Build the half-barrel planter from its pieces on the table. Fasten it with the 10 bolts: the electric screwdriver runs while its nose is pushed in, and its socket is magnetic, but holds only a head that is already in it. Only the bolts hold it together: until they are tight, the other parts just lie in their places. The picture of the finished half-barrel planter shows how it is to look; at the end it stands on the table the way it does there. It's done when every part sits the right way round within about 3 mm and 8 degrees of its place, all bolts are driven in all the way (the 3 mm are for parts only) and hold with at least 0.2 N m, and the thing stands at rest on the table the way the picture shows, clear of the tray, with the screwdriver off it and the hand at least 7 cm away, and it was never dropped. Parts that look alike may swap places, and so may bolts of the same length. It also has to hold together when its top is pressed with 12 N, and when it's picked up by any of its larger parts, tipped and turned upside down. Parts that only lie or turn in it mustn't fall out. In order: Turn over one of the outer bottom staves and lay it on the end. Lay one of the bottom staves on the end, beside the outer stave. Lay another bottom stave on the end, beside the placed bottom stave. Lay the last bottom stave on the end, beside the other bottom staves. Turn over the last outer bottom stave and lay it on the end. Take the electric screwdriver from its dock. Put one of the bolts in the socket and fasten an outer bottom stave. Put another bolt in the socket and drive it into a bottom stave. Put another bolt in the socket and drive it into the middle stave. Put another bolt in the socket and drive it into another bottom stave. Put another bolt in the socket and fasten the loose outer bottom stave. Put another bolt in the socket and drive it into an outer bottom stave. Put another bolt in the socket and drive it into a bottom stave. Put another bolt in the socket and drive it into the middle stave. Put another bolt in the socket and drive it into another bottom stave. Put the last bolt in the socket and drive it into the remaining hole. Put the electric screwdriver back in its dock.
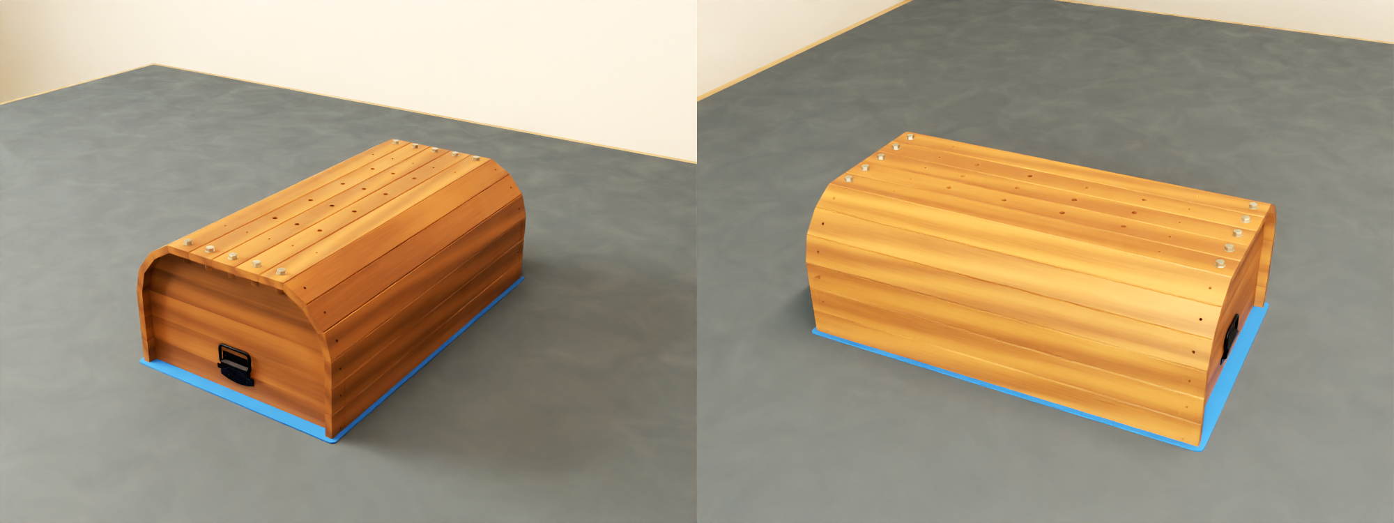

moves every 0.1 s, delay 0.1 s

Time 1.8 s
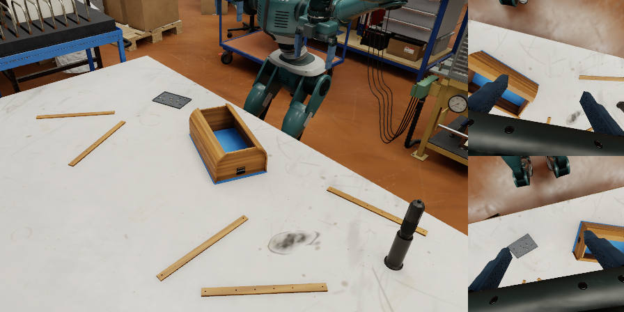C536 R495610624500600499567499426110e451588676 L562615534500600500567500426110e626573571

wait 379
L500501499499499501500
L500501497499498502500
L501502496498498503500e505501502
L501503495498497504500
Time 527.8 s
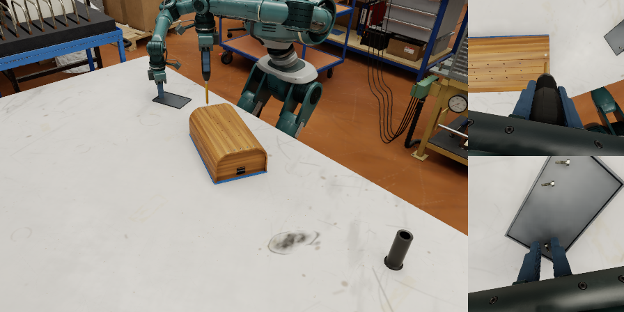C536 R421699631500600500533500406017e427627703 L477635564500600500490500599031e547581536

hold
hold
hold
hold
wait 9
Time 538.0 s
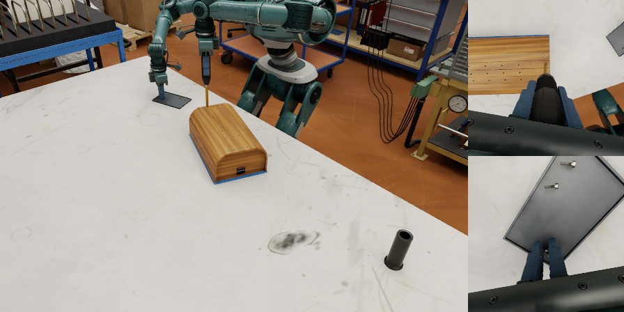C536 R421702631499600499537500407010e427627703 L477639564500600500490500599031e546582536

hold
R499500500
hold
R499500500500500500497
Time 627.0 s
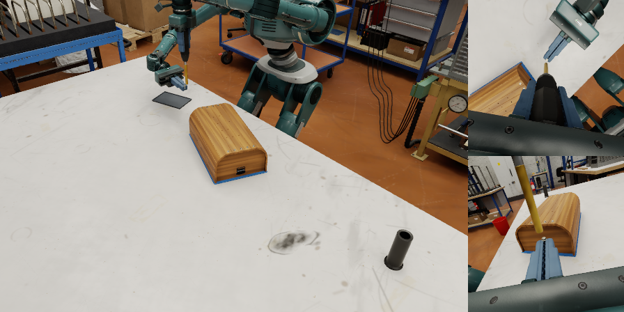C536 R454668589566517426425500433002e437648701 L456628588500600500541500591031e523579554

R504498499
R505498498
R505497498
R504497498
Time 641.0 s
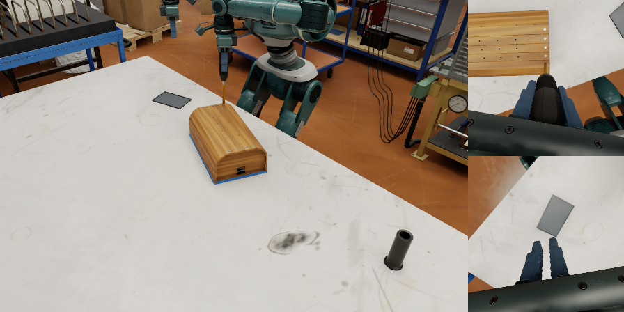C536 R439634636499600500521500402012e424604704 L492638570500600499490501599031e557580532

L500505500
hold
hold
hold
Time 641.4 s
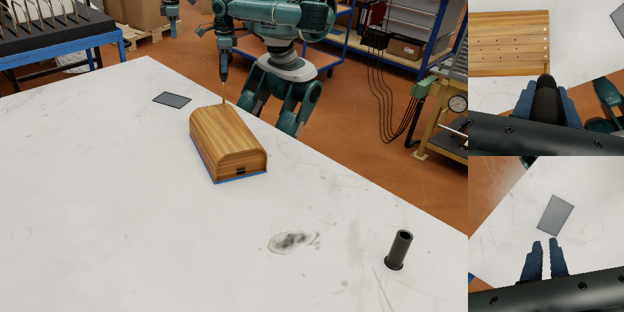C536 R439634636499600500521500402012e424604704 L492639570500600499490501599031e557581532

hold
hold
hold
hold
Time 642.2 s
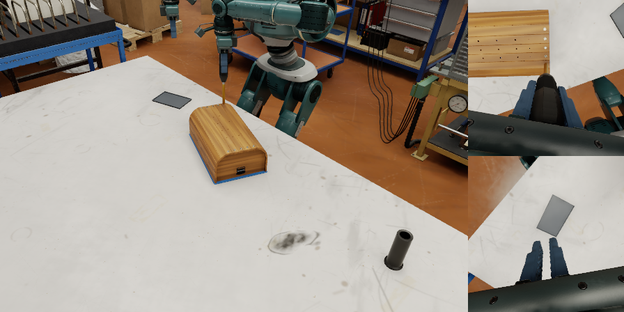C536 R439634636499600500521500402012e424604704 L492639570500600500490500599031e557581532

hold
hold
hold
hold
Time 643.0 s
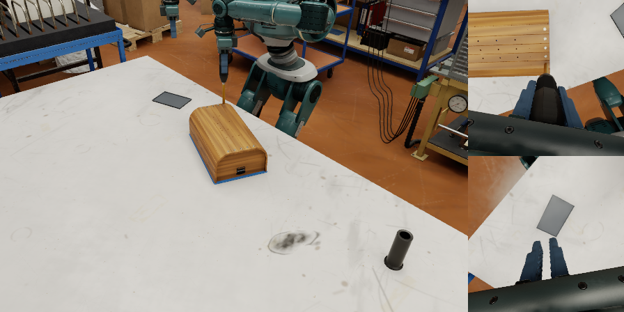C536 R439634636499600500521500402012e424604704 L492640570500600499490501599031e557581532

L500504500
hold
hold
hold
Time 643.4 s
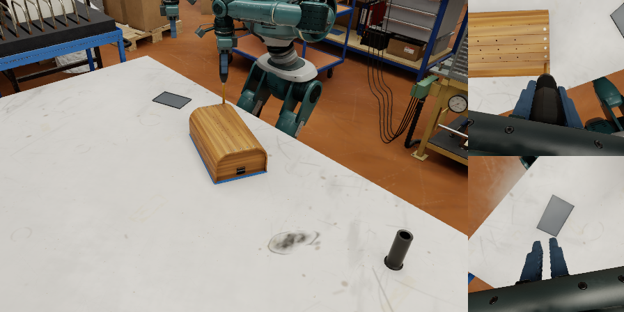C536 R439634636499600500521500402012e424604704 L492640570500600499490501599031e557581532

hold
hold
hold
hold
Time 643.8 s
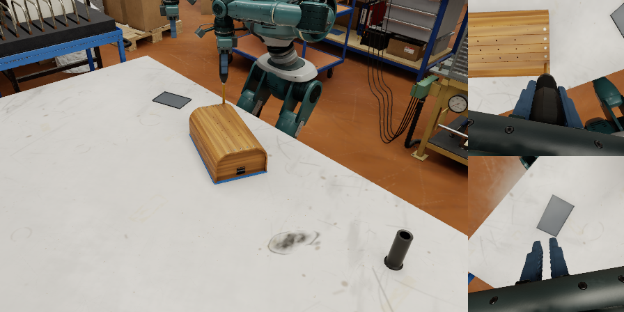C536 R439634636499600500521500402012e424604704 L492640570500600499490501599031e557581532

L500504500
hold
hold
L500504501
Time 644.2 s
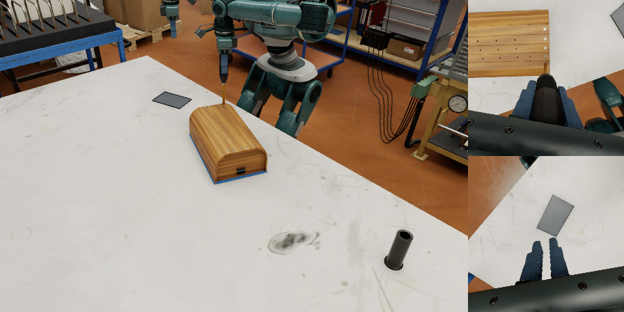C536 R439634636499600500521500402012e424604704 L492640570500600499490501599031e557581532

hold
hold
hold
L500504500
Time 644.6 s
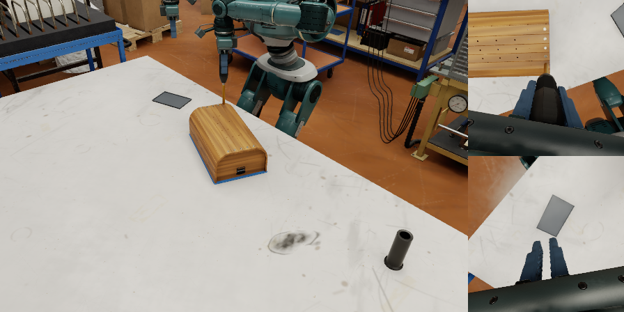C536 R439634636499600500521500402012e424604704 L492640570500600499490501599031e556581532

hold
hold
hold
L500504501
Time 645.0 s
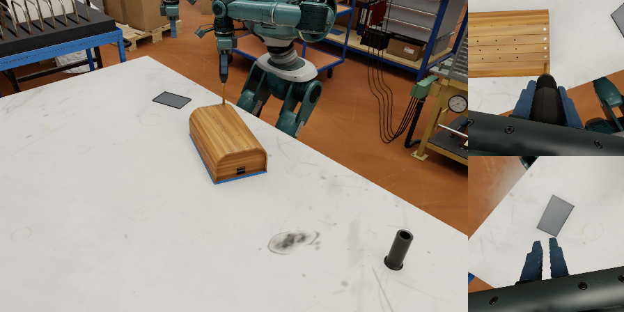C536 R439634636499600500521500402012e424604704 L492640570500600499490501599031e556581532

hold
hold
hold
hold
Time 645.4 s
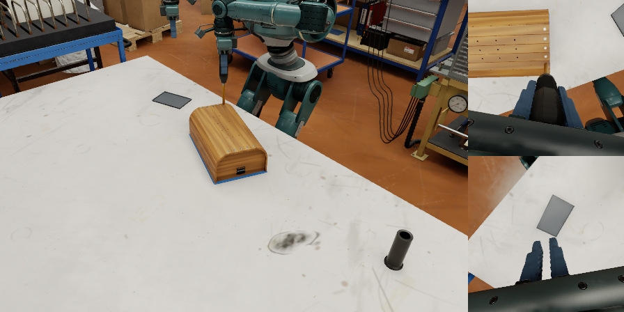C536 R439634636499600500521500402012e424604704 L492640570500600499490501599031e556581532

L500502501
L500500501
L500499501
hold
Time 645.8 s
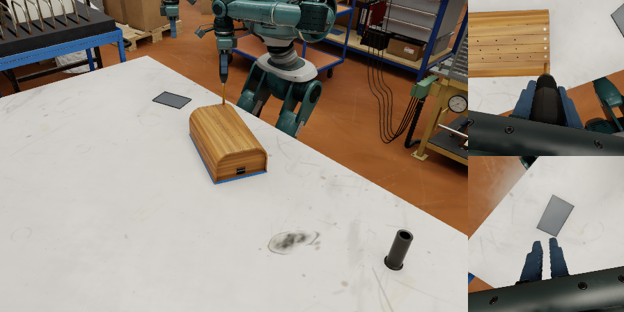C536 R439634636499600500521500402012e424604704 L492640570500600499490501599031e556581532

hold
L500501501
hold
hold
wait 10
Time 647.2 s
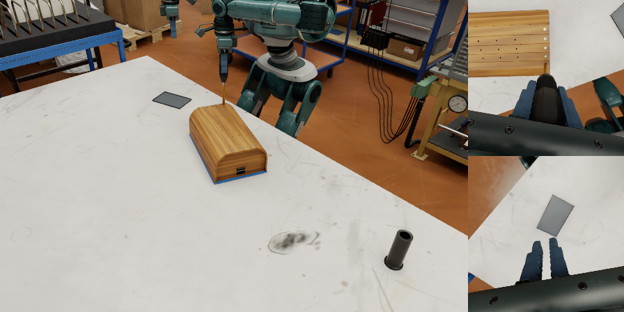C536 R439634636499600500521500402012e424604704 L492639570500600499490501599031e556581532

hold
hold
hold
hold
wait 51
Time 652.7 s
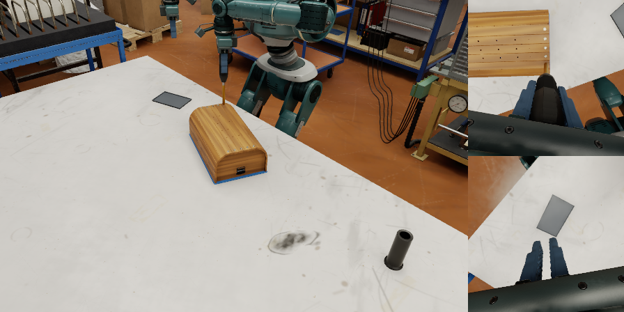C536 R439634636499600500521500402012e424604704 L492639570500600499490501599031e556581532

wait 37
L500500501
L500499501
L500498501
R500500500 L501497501
L501495501
L501492500
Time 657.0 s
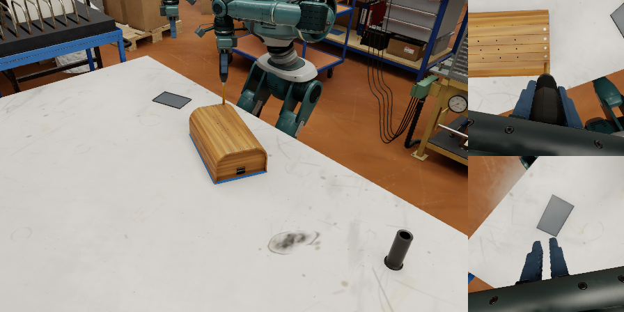C536 R439634636500600500521500402012e424604704 L492639570500600499490501599031e556581532

L502489498
L504487491
L508486483
L513486474
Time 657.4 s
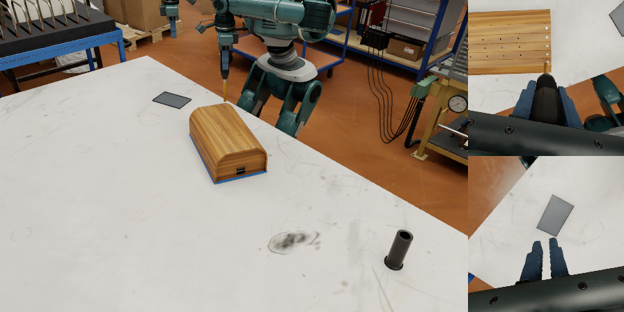C536 R439634636499600500521500402012e424604704 L493636569500600500490500599031e558580532

L517486467
L520488458
L522490452e536504496
L524494449
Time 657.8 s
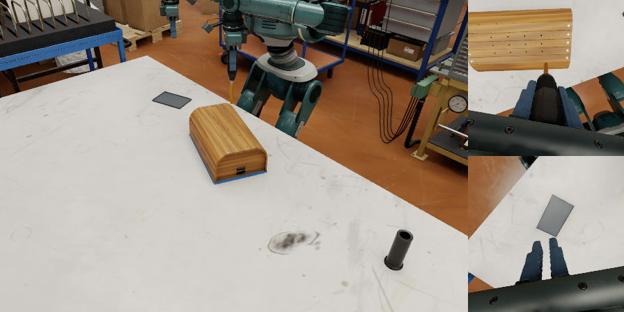C536 R439634636499600500521500402012e424604704 L501630553500600500490500599031e570581529

L525496450
L525497449
L525496448
L525497448e523505502
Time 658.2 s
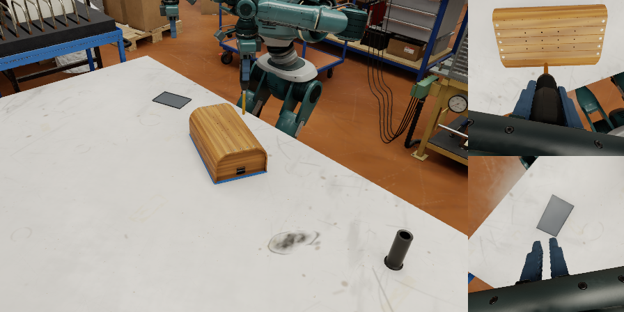C536 R439634636499600500521500402012e424604704 L511628532500600501490499599031e584584528

L525498448
L523498450
L521498452
L521498452
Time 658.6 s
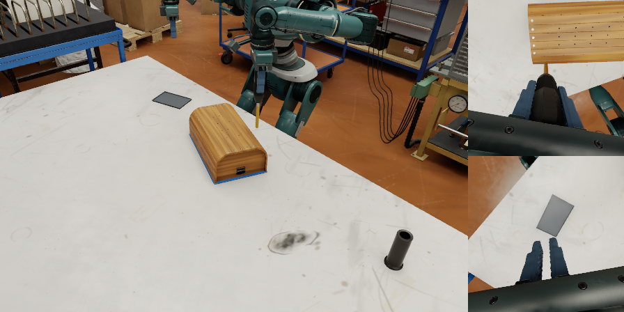C536 R439634636499600500521500402012e424605704 L520628513500600501490499599031e592587529

L523498450
L524499449
L524499450e496498499
L522497453
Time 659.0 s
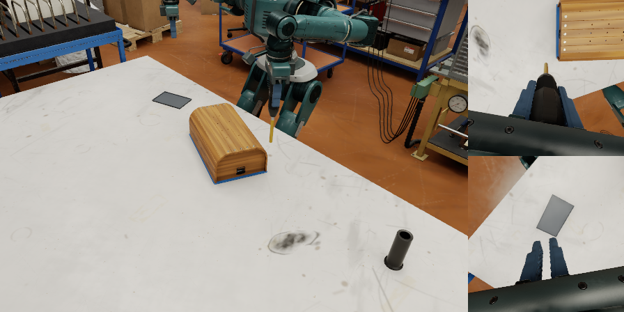C536 R439634636499600500521500402012e424605704 L530628492500600501490499599031e593588529

L519496456
L516496461
L512495468
L509496478
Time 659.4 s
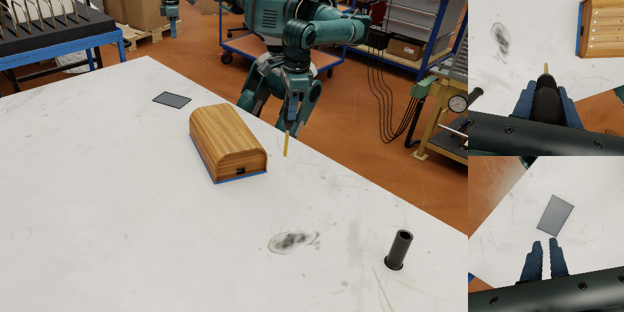C536 R439634636499600500521500402012e424604705 L540627471500600501490499599031e587587528

L505498486
L502499493499500500500
hold
hold
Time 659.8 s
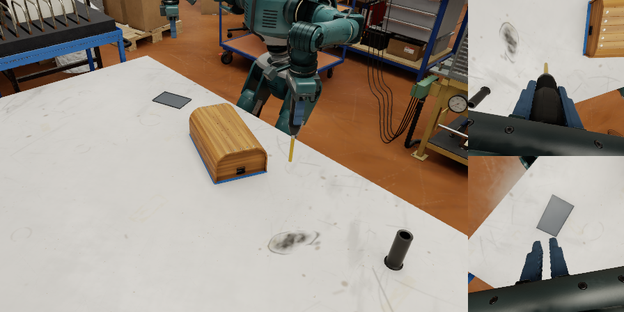C536 R439634636499600500521500402012e424604705 L542626466500600500490500599031e582586527

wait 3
B500502501
B501507502
B502512503
B502516503
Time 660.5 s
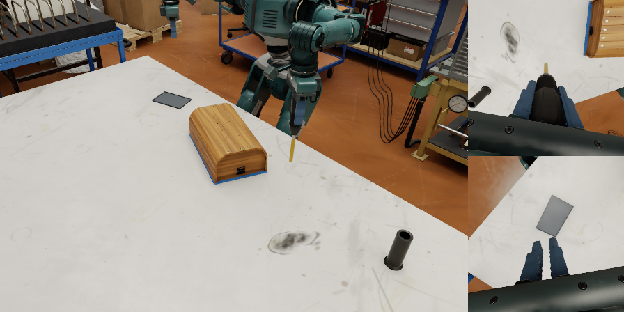C536 R440634635500600500521500402012e424604704 L543626466500600500489500599031e583586527

B502519505
B503523506
B504527507
B504531507
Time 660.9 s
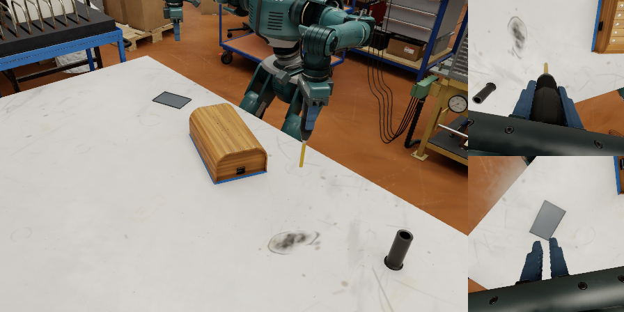C536 R445634627500600500522500403012e428604695 L550626459500600500488500599031e589586521

B504533508
B504535509
B505537509
B505539509
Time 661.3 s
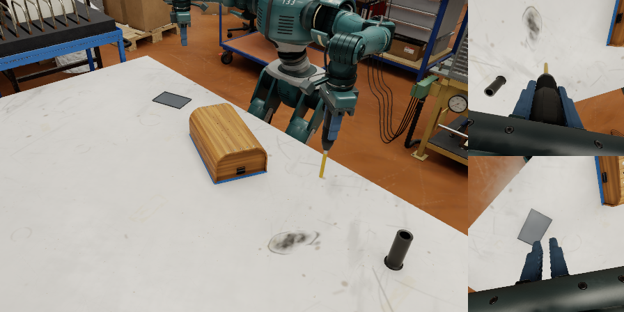C536 R453634613499600500525500403012e435604681 L562626448500600500486500599031e600586510

B505539510
B505539510
B505539510
B505539509
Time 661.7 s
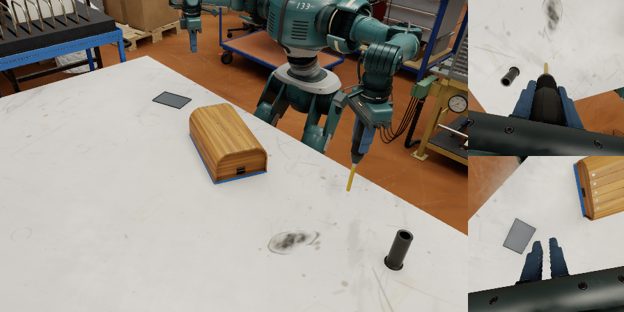C536 R464634597499600500527500404012e444604665 L578626435500600500483500599031e614586499

B504537509
B504535509
B504532509
B504530507
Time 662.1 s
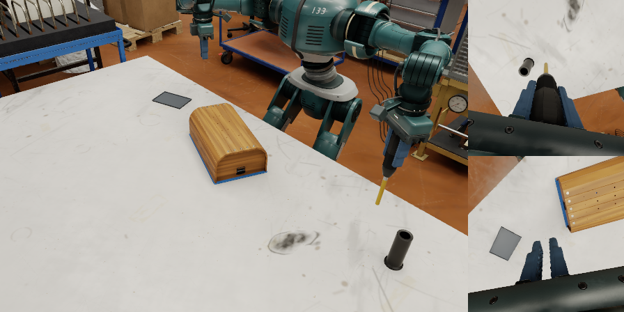C536 R474634584499600500530500405012e453604649 L591626424500600500481500598031e627586488

B504527506
B503523506
B502519505
B502515504
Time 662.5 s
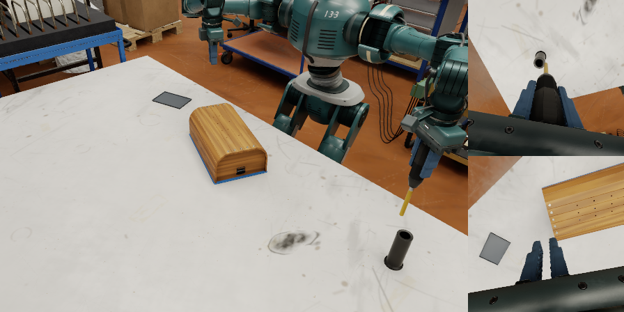C536 R483634571499600500532500405012e460604638 L604626414500600500478500598031e637586480

B502511503
B501506502
hold
hold
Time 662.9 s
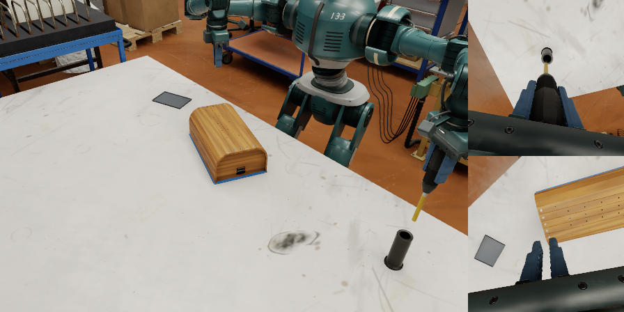C536 R487634566499600500533500406012e463604633 L609626411500600500477500597031e642586476

hold
hold
hold
hold
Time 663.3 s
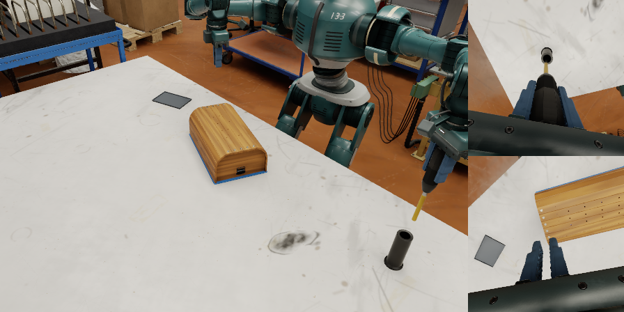C536 R487634566499600500533500406012e463604633 L609626411500600500477500597031e642586477

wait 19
L500500500
L499503501
L499506501
L499509502
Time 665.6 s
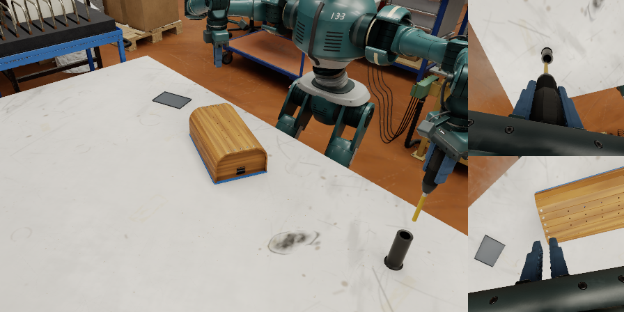C536 R487634566499600500533500406012e463604633 L609626411500600500477500597031e642587477

L499513501
L499516501
L499516501
L499512502
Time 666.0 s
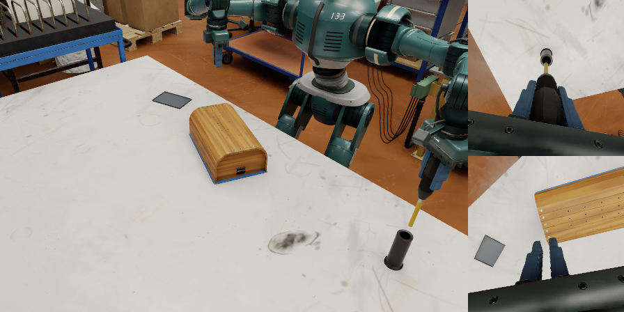C536 R487634566499600500533500406012e463604633 L609631411500600500478500597031e644589476

L499508502
L499505501
hold
L500500500
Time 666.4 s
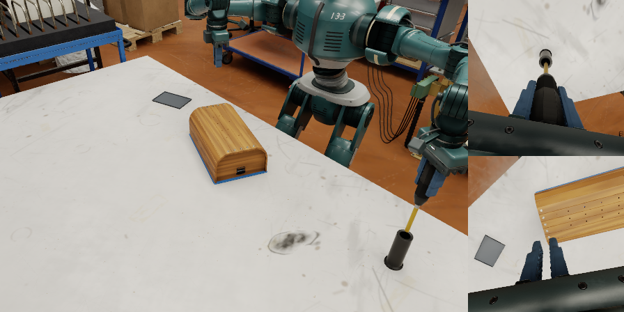C536 R487634566499600500533500406012e463604633 L608637412500600500477500597031e645591476

hold
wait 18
L500501500
L500504500
L500509501
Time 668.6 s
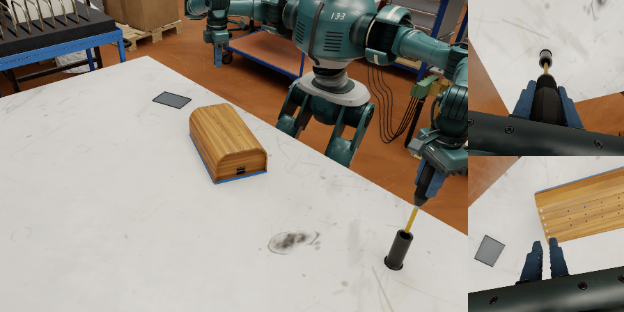C536 R487634566499600500533500406012e463604633 L608637412500600500477500597031e645591476

L501512501
L501514500
L500515500
L499518500
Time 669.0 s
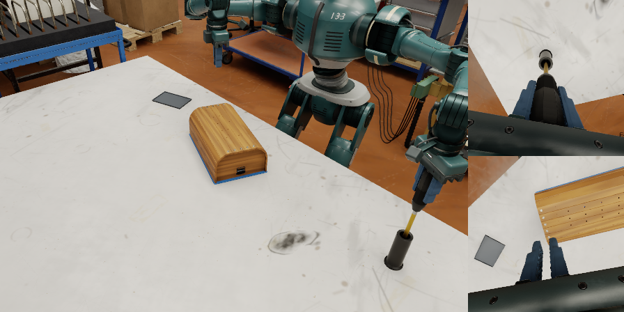C536 R487634566499600500533500406012e463604633 L608642412500600500477500597031e646593476

L499521500
L499526500
L500529500
L500530500
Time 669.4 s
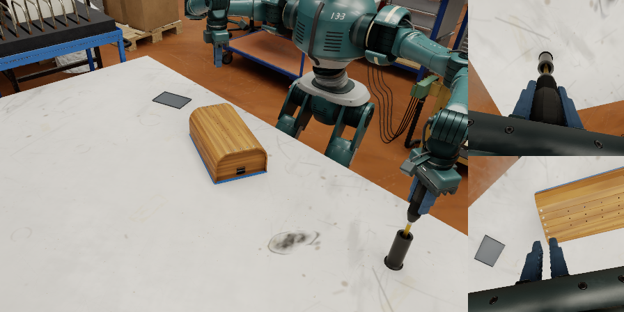C536 R487634566499600500533500406012e463604633 L608652412500600500477500597031e646597476

L500528500
L500522500
L500513501
L500506501
